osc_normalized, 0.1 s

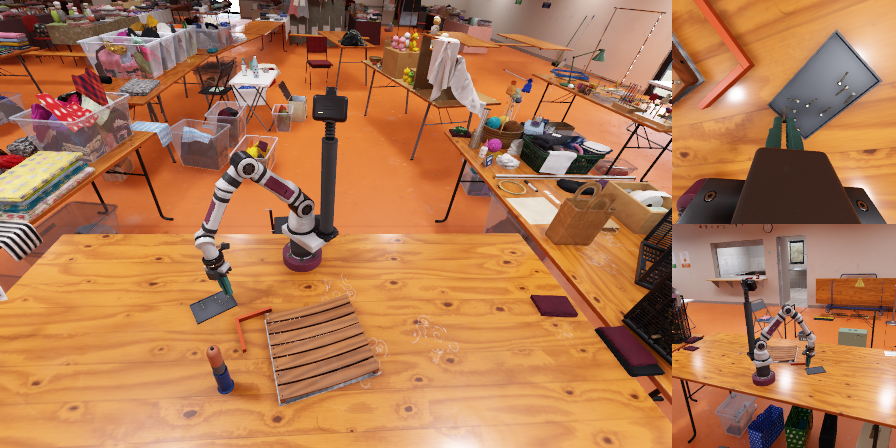R 346 -32 51, -6 16 -98, 42 -89 -17, 6. Camera 667 728 979, -61 -50 -62, -66 75 5

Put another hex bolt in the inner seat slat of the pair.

[-0.009, 0.089, 0.012, 0.056, 0.102, -0.148, 1.00]
